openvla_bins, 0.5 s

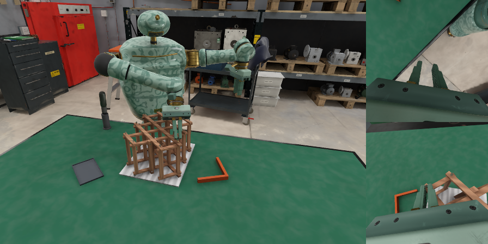R -20 55 822, 8 96 -29, -99 4 -12, 6. L 279 -155 1077, -1 88 47, -33 -44 83, 26. Base. Camera 628, 2 -88 -47

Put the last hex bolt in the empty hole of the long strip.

127 131 130 128 128 128 0 128 128 128 128 128 128 61 128 128 128
